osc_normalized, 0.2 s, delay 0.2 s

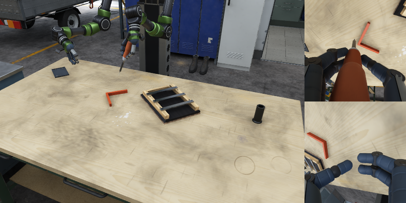R 595 -238 133, 11 51 -85, -44 -75 -50, 8, tips 0 -13 130, 12 12 130, -12 11 131. L 581 113 237, 17 -35 -92, 56 81 -20, 19, tips 0 16 144, 12 -21 146, -12 -19 146. Base. Camera 1759 776 764, -78 -33 -53, -39 92 0

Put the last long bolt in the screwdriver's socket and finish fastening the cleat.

[-0.027, -0.228, -0.098, -0.128, 0.069, -0.002, 0.88, 0.000, 0.000, 0.000, 0.000, 0.000, 0.000, 0.000, 0.000, 0.000, -0.009, 0.262, -0.015, 0.143, 0.089, 0.000, 0.94, 0.000, 0.000, 0.000, 0.000, 0.000, 0.000, 0.000, 0.000, 0.000, 0.000, 0.000, 0.000]
